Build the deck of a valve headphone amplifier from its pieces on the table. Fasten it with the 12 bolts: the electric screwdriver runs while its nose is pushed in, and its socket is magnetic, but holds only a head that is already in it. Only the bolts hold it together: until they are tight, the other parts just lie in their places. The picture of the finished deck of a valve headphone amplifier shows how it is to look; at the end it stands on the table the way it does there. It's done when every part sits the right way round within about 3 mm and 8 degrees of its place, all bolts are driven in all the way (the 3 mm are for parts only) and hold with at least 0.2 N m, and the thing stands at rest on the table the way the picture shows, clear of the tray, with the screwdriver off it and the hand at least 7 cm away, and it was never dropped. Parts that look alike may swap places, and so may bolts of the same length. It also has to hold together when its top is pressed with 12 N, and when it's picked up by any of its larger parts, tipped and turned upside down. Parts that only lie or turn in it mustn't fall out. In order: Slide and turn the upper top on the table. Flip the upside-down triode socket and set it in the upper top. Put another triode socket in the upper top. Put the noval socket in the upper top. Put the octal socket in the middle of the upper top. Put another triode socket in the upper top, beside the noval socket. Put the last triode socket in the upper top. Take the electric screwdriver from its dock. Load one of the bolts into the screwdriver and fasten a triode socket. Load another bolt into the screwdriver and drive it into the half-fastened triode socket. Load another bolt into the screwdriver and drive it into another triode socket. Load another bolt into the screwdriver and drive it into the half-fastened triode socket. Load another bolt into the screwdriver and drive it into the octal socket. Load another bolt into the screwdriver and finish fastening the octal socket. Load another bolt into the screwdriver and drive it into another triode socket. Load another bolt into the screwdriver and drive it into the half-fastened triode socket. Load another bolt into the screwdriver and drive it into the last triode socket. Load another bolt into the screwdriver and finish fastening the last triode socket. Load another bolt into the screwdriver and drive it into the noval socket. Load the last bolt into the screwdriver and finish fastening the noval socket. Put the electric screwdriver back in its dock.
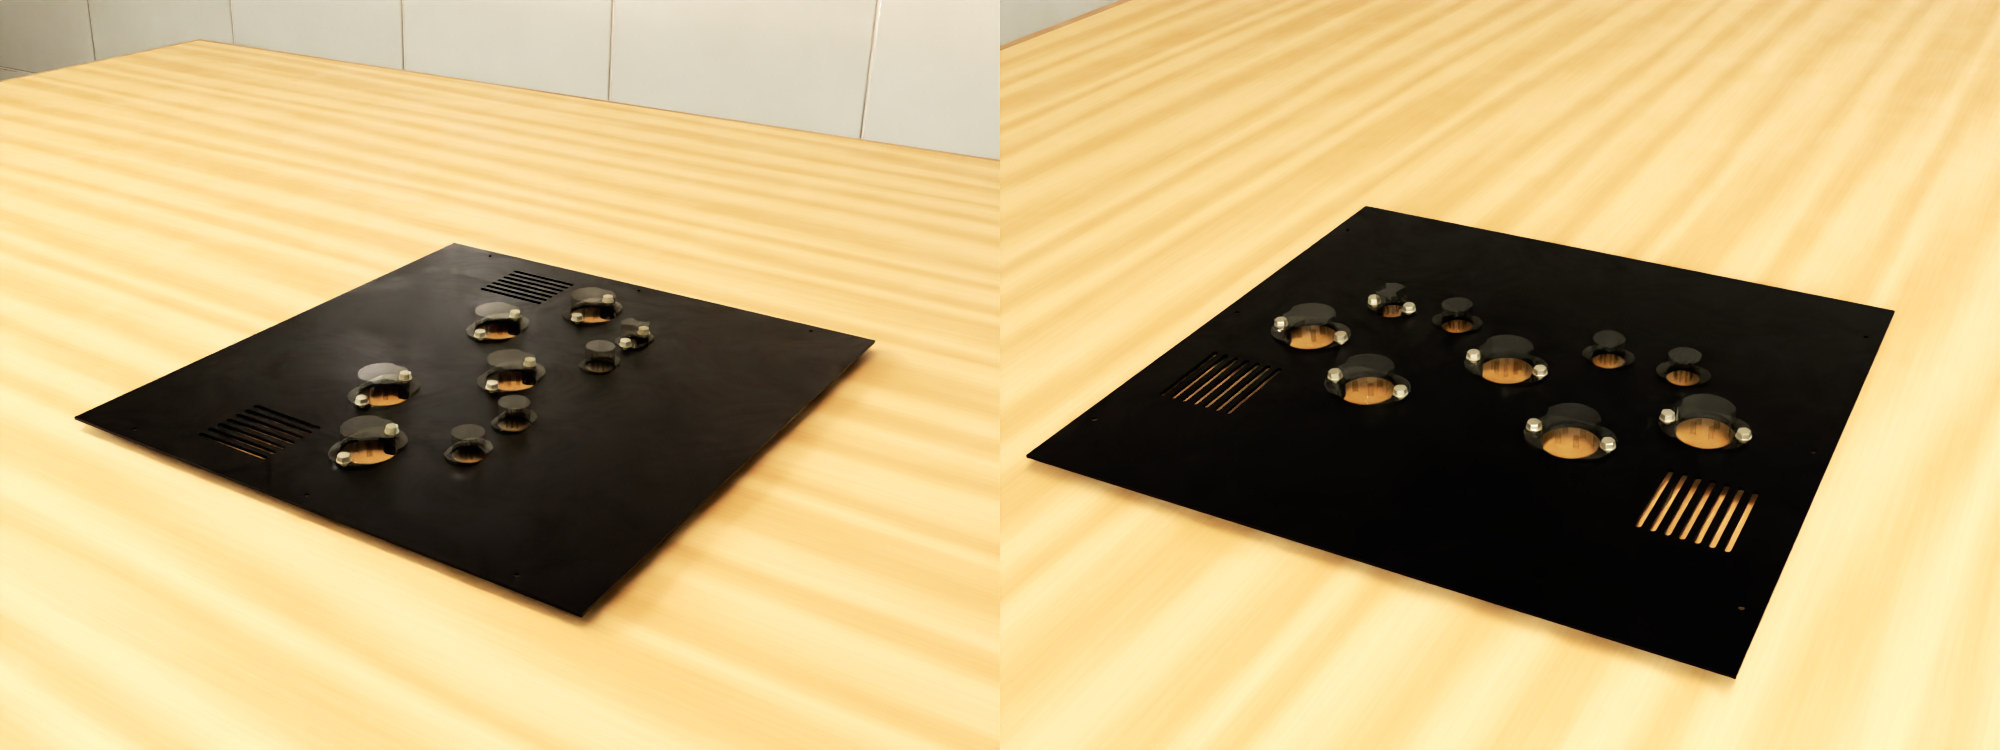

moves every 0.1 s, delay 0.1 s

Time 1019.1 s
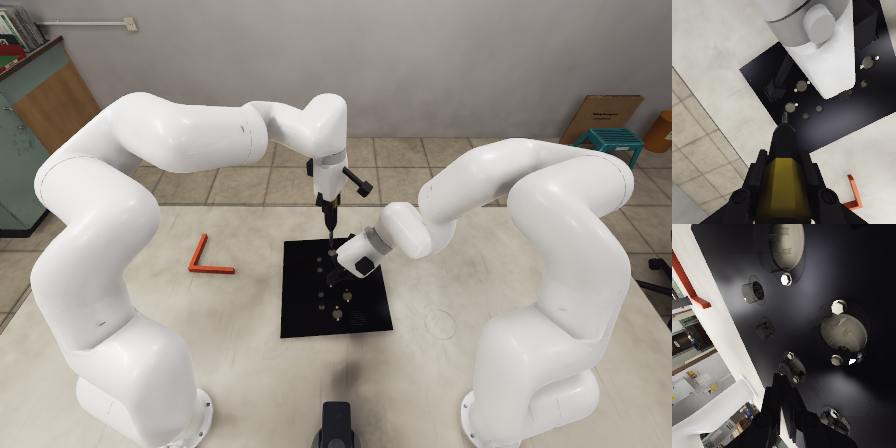C549 R496696366430567475571569485006e567575320 L494655398501600501455501411033e432571313

hold
hold
hold
hold
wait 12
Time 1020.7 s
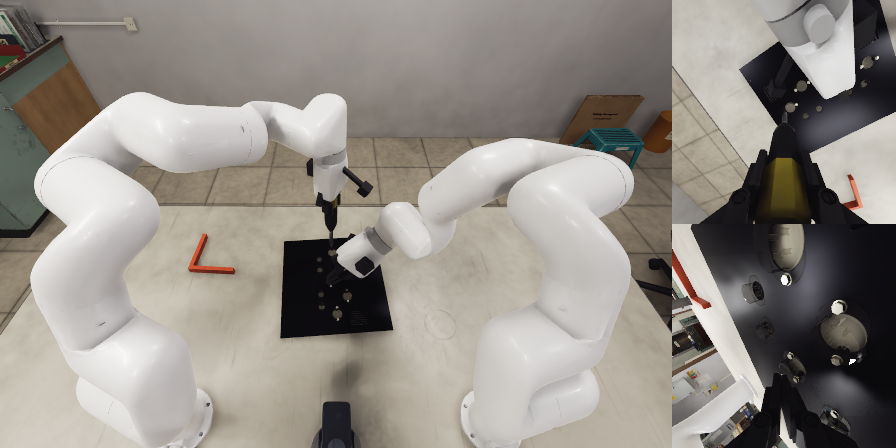C549 R496696366430567475571569485006e567575320 L494655398501600501455501411033e432571313

hold
hold
hold
hold
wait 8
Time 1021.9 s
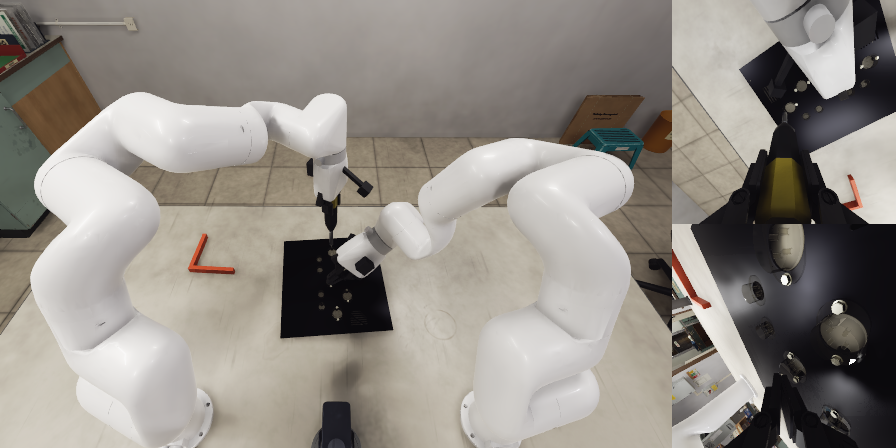C549 R496696366430567475571569485006e567575320 L494655398501600501455501411033e432571313

hold
hold
hold
hold
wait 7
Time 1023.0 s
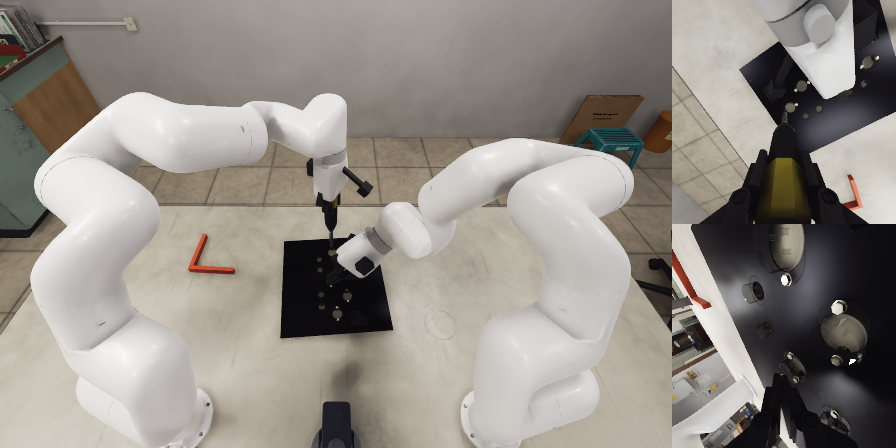C549 R496696366430567475571569485006e567575320 L494655398501600501455501411033e432571313

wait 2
L500499500
L501502500
L501503500
R500505499 L501503500
hold
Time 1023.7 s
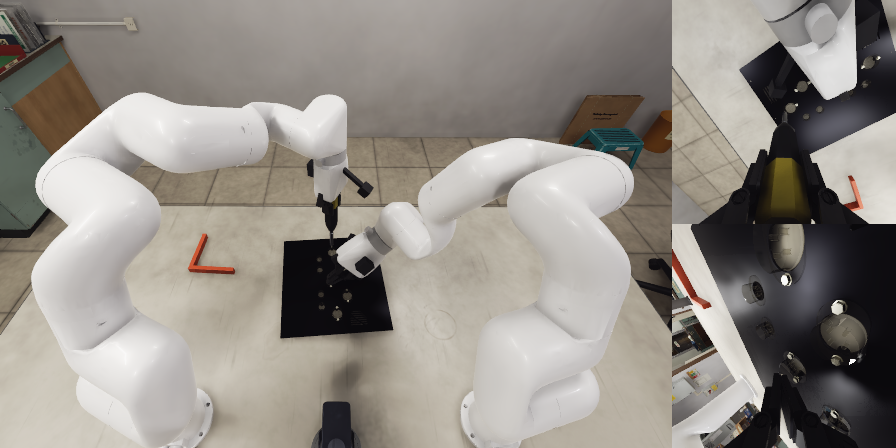C549 R496696366430567475571569485006e567575320 L495656398501600500455501411033e432571314

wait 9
L500499500
L500500500
L500501500
L500501500
